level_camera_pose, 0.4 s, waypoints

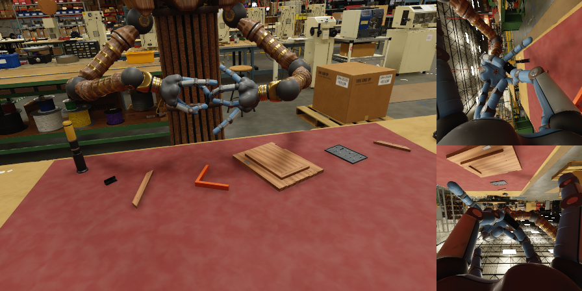R -72 307 1038, 91 38 15, 15 -66 74, 42, tips 0 -29 179, 126 0 171, 0 32 179, -126 0 172. L -29 302 1027, -95 15 28, 30 74 61, 16, tips 0 17 179, 146 0 157, 0 -18 179, -146 0 157. Base. Camera 589, -2 44 90, 100 5 0
R482577510591538515515434574042t500500500i500500500m500500500r500500500 L493576507405515528530574561016t500500500i500500500m500500500r500500500 B500500500

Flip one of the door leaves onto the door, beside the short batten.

R482577510591538515515434574027t500506498i501500500m500491496r499500500 L488576508405514528529574561016t500500499
